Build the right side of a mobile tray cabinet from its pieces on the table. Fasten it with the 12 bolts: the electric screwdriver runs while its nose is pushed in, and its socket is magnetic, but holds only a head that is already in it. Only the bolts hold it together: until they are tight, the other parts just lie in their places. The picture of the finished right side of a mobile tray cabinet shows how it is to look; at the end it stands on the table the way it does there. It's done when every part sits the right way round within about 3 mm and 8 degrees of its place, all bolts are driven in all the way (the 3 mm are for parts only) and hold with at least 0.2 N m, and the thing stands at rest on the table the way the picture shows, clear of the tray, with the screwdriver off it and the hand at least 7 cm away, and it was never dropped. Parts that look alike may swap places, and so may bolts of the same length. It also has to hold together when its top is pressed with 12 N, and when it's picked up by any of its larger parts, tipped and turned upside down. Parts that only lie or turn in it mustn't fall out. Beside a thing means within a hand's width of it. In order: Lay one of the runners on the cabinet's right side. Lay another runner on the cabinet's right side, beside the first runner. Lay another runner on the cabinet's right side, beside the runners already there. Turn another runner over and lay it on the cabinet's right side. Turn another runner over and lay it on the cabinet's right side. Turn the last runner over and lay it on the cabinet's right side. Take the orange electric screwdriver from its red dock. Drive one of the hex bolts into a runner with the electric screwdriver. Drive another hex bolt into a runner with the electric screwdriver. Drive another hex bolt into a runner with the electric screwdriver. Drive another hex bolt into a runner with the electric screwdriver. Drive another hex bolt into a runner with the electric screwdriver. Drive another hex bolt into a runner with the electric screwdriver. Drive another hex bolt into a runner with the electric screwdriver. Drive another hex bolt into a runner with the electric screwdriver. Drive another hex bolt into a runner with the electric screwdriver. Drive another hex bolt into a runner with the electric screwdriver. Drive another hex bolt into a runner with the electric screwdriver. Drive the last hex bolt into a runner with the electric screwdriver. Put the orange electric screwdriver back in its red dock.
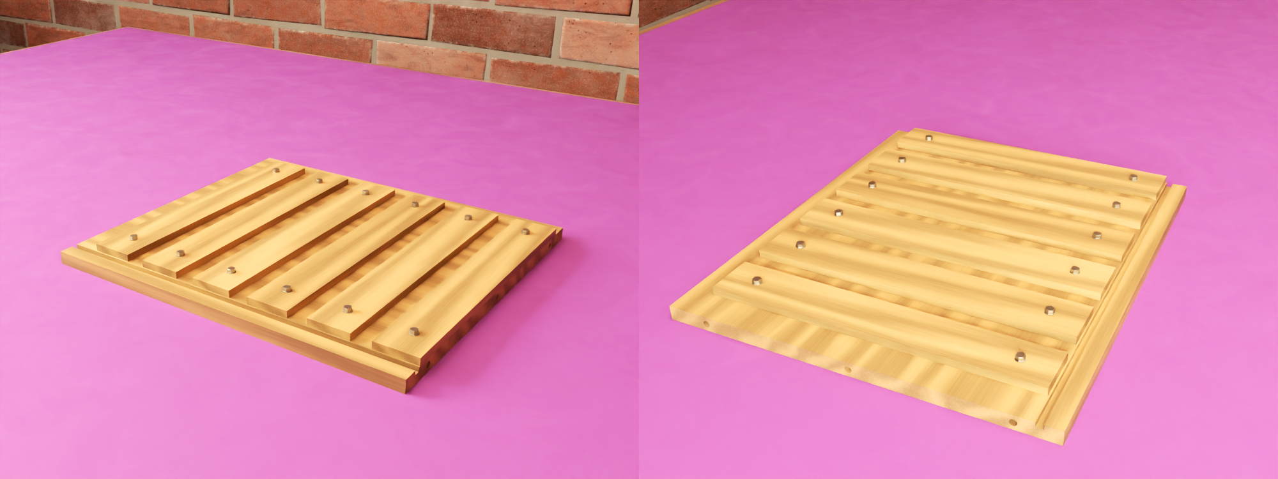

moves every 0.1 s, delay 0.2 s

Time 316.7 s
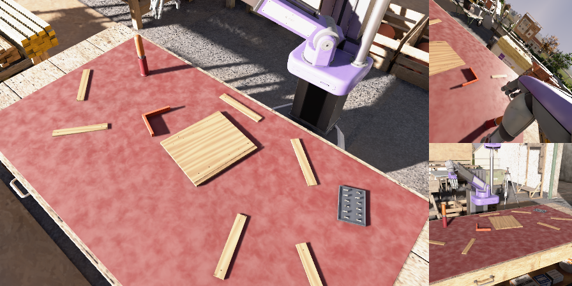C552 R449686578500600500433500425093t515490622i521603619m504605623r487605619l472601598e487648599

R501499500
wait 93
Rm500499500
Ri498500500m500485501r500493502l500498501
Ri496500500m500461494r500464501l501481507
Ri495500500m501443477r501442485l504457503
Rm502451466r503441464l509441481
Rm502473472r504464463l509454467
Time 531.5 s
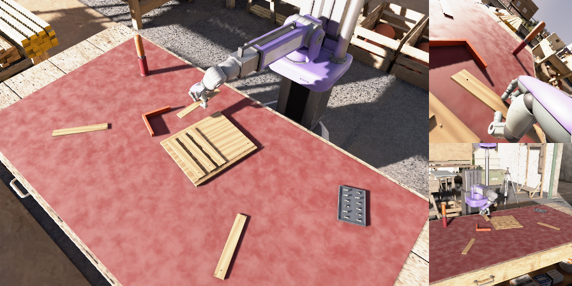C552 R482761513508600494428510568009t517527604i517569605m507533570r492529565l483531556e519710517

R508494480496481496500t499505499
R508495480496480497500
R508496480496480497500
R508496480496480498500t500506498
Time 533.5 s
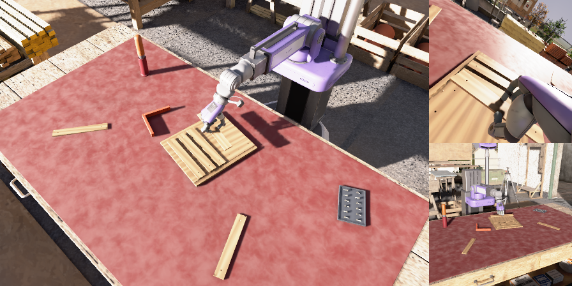C552 R499762473513599497416509447009t517526605i518568604m507533570r492529565l483531556e530712512

R502505498
hold
R500500501
hold
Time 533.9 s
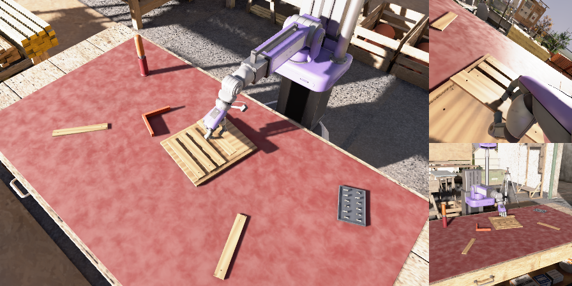C552 R501766469510599495420505440009t517526605i518568604m507533570r492529565l483531556e532716511

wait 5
Rt499505499
hold
hold
Rt500506498i501495498
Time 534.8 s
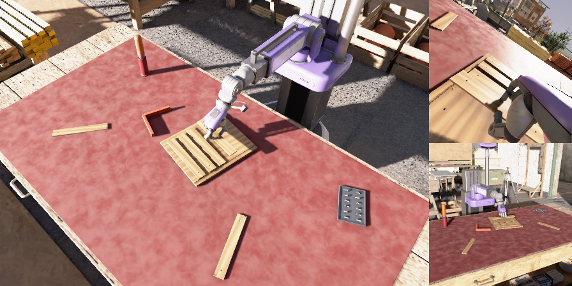C552 R501766469510599495420505440009t517526605i518568604m507533570r492529565l483531556e532716511

hold
Rm500500501l500500501
hold
Rt501505498
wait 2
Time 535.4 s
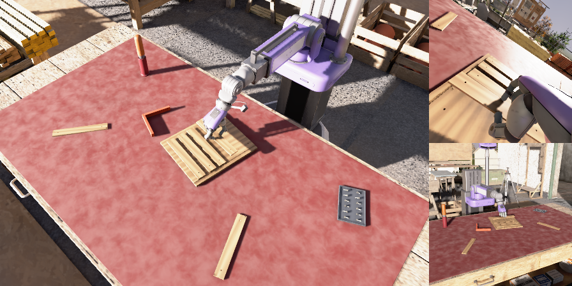C552 R501766469510599495420505440009t517526605i518568604m507532570r492529564l483531556e532716511

R500501501500499500500t500505498r500501499l501500502
R499503502500499501500m500500501
R499507502500498502500
R500509502500498503500
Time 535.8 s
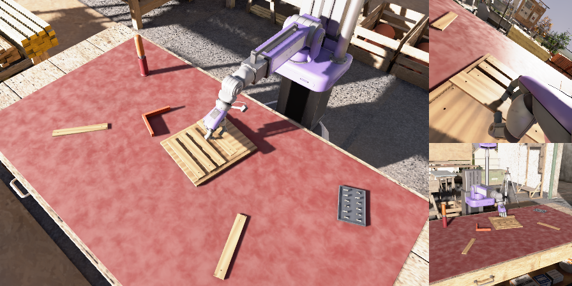C552 R501767469510599495421505439009t517526605i518568604m507532570r492529565l483531557e532716511

R501510502500498503500
R500508502500498503500
R500507502
R500505501
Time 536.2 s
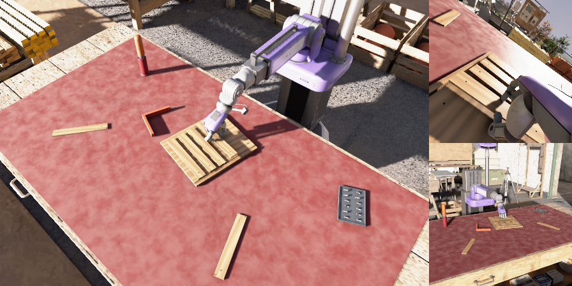C552 R501770470506600495422502437009t517526605i518568604m507532571r492529565l483531557e532719512

R500504500
R500502499
hold
hold
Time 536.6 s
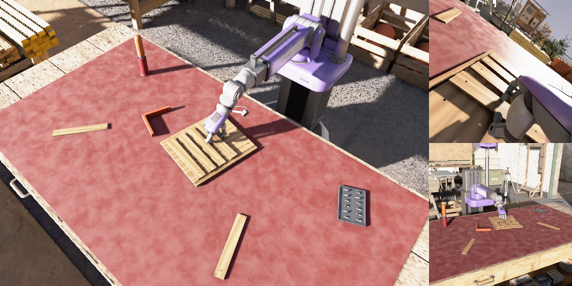C552 R500773470505600495423501437009t517526605i518568604m507532571r492529565l483531557e533722513

hold
Rl500500501
Rm500500499
hold
Rl501500500
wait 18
R499500501
R500500502
hold
R501500502
R501500502
hold
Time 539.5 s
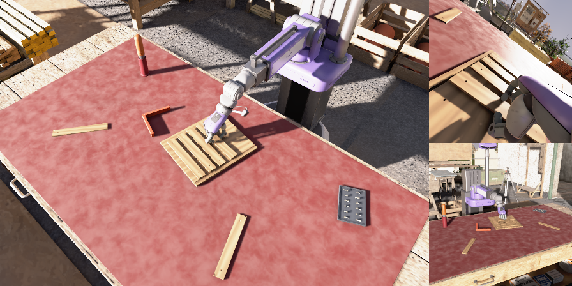C552 R501773470505600495423501437009t517526605i518568604m507532570r492529564l483531557e533722513

R501500502t500506498
R502499502
hold
R501500501
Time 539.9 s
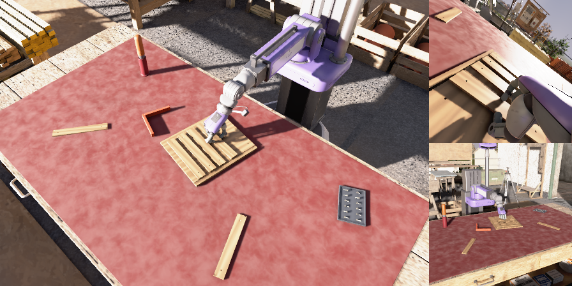C552 R501773470505600495423501437009t517526605i518568604m507532570r492529564l483531557e533722513

R501500501
hold
R500500500
R499500500
R499500500i501494497
